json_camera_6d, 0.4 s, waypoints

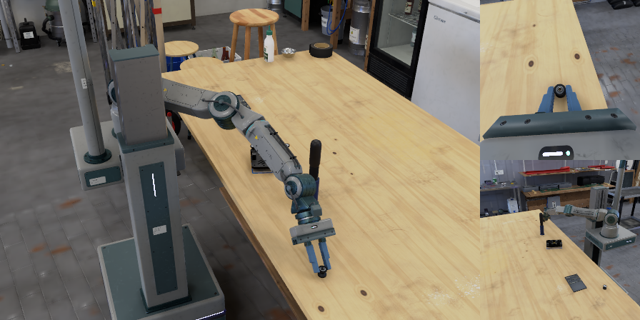R 219 287 1362, 24 95 -19, -95 18 -27, 23. Base. Camera 1006, -1 -84 -54
{"arm": {"position": [0.219, 0.287, 1.362], "rotation": [0.219, -0.243, -0.945, -0.947, 0.182, -0.266], "gripper": 0.023}, "base": [0.000, 0.000, 0.000]}

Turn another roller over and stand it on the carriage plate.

{"arm": {"position": [0.188, 0.255, 1.358], "rotation": [0.258, -0.150, -0.954, -0.944, 0.173, -0.282], "gripper": 0.000}, "base": [0.000, 0.000, 0.000]}
